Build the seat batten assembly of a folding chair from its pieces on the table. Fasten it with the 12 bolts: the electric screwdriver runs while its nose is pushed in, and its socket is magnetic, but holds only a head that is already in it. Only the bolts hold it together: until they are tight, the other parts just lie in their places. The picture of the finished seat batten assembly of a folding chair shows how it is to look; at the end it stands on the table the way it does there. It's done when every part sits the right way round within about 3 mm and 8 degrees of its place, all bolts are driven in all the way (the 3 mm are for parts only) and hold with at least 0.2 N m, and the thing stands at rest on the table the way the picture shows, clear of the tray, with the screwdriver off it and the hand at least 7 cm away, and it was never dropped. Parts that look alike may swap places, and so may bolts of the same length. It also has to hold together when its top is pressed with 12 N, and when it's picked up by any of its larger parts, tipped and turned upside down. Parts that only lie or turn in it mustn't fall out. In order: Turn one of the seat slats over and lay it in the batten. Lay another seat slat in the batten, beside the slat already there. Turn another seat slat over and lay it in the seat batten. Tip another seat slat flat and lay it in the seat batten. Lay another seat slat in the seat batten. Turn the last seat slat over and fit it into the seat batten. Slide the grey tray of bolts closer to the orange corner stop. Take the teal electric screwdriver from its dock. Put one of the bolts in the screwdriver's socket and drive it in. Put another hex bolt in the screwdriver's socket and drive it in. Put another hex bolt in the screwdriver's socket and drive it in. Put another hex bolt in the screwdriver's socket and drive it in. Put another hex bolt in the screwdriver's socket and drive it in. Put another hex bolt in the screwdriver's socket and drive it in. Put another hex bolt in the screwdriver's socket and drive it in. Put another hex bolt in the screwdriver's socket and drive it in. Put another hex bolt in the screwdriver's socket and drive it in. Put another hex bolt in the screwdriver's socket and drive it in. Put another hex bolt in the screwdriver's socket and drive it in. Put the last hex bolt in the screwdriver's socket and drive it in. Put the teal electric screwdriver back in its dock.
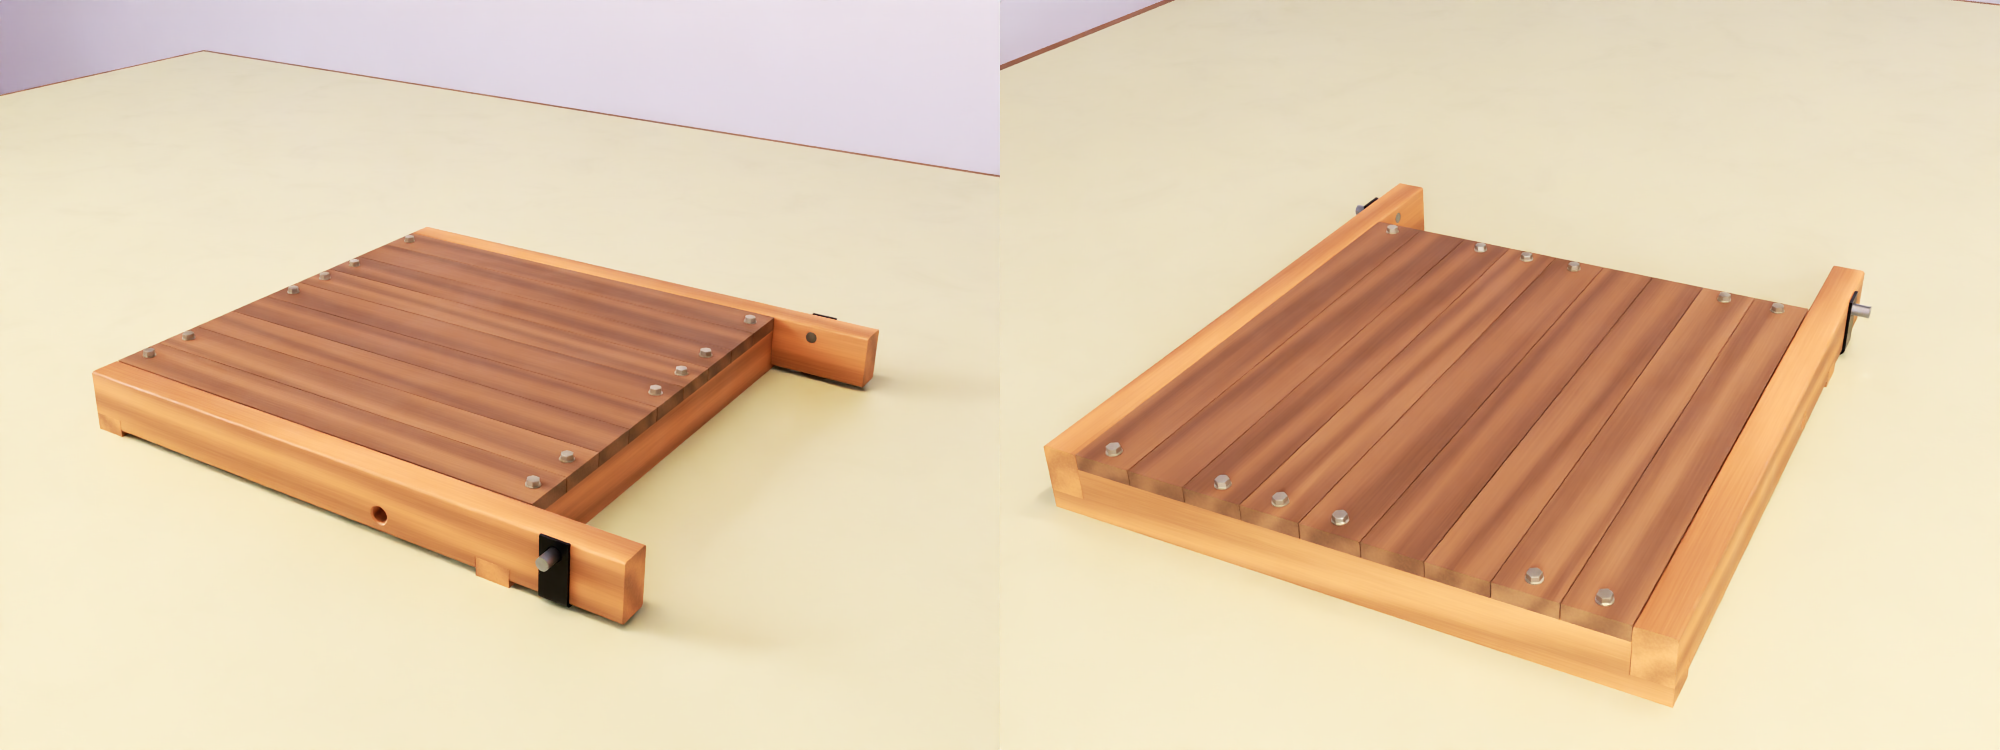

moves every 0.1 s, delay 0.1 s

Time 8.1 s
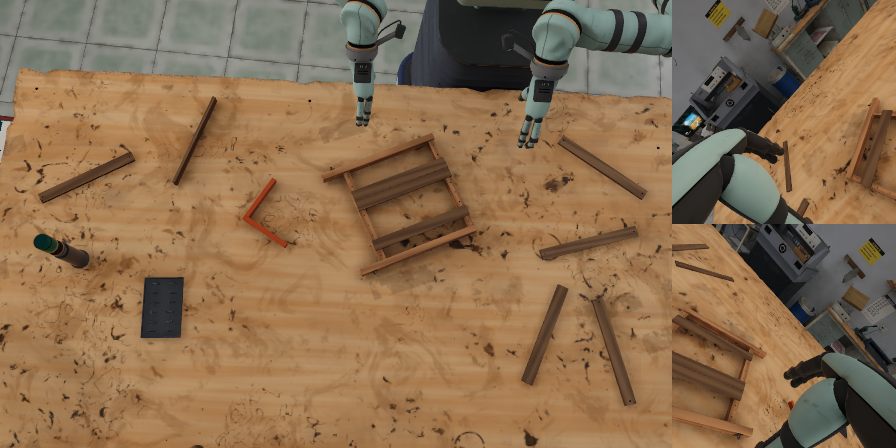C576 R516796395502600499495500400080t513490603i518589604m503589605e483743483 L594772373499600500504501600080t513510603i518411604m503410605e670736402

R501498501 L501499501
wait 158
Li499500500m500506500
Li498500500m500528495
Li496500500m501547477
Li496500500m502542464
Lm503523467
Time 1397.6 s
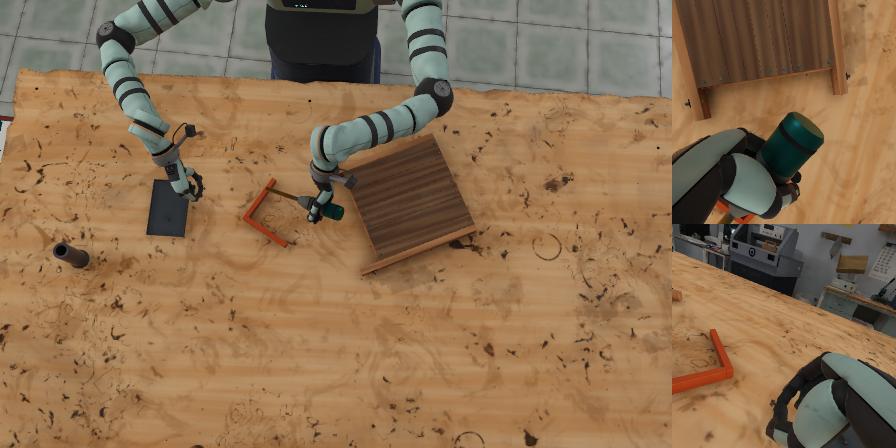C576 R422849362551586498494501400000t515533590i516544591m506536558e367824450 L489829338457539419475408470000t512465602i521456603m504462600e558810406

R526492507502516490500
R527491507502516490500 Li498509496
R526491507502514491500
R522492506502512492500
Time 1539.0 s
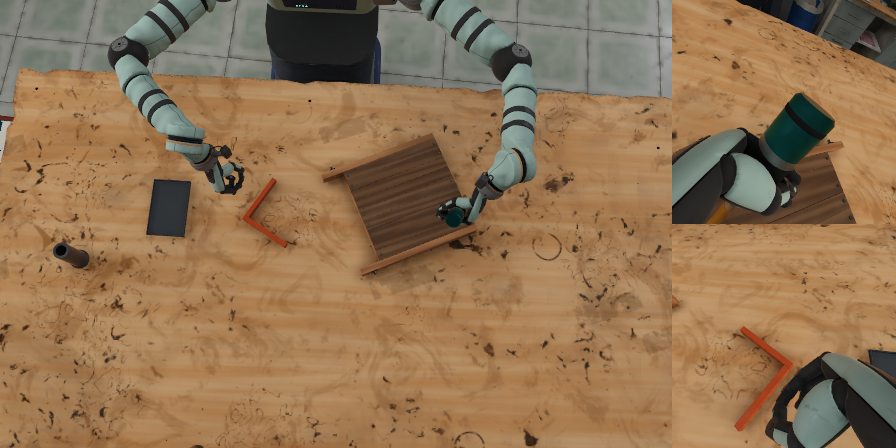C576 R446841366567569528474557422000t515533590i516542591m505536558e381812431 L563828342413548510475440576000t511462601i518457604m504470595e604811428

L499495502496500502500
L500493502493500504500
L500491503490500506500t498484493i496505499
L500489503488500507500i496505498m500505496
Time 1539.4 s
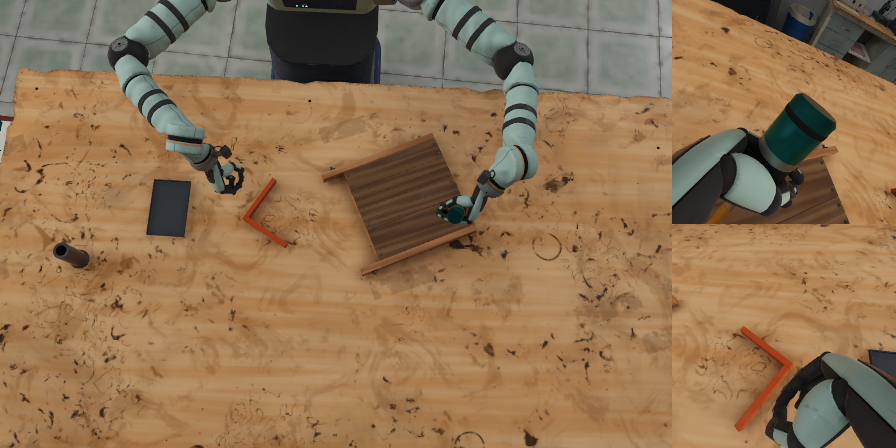C576 R446841366567569528474557422000t515533590i516542591m505536558e381812431 L562826342410544505479447582000t511462601i522458604m504471596e607814431

L501488503487500507500i495507497
L500489502489500506500i495512494
L500492501493500504500
L499495501496500502500
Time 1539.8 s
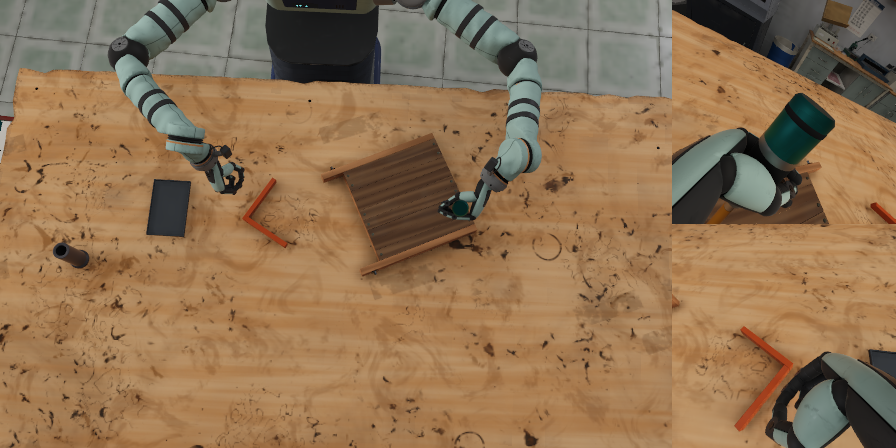C576 R446841366567569528474557422000t515533590i516542591m505536558e381812431 L563823342407536499483458589000t511462601i520459604m504471596e610817435

L499496502498500501500
hold
L500498502
Lt499484493m499504497
hold
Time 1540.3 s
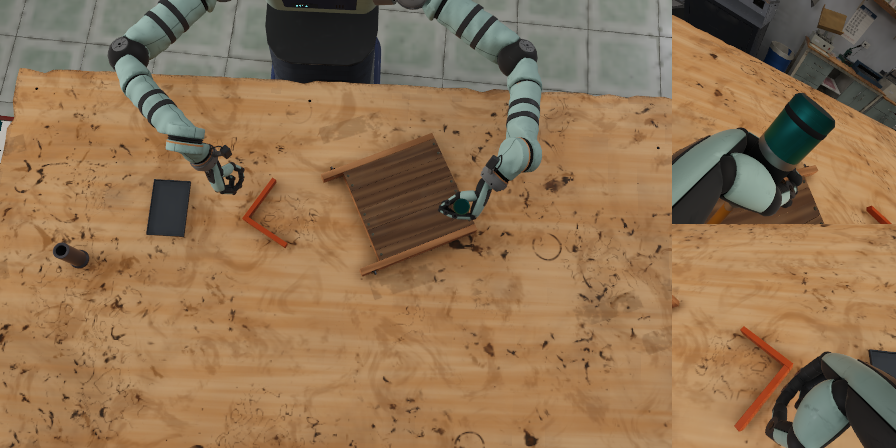C576 R446841366567569528474557422000t515533590i516542591m505536558e381812431 L563822342406535499484459590000t511462601i520459603m504471596e610818436

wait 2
Lm500504498
Lm500503498
hold
Lm499504497
Li496511495
hold
Li496510496m500503498
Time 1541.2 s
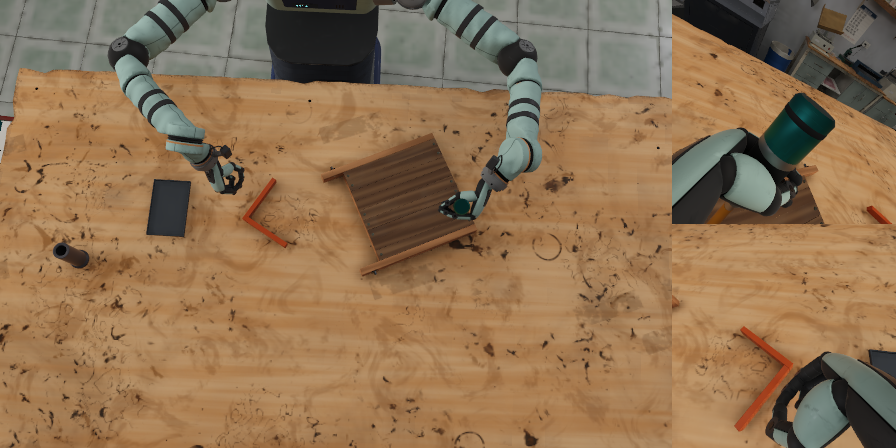C576 R446841366567569528474557422000t515533590i516542591m505536558e381812431 L563822342406535499484459590000t512462601i521459603m504470596e610818436

Li495508497
hold
Li495511495
Li497515492
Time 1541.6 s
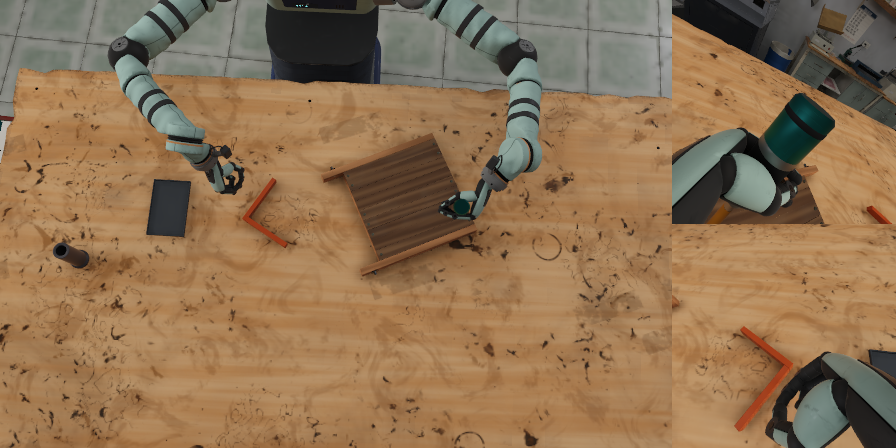C576 R446841366567569528474557422000t515533590i516542591m505536558e381812431 L563822342406535499484459590000t512462601i518457605m504470596e610818436

Li499516492
Li500517491
Li498515493
Li497513494
